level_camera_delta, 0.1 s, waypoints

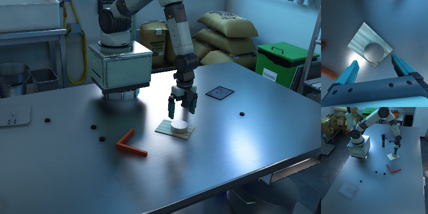R 126 658 1218, 0 100 0, 87 0 50, 94. Camera 749, 3 46 89, 100 -6 0

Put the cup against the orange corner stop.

R498518502500500500500
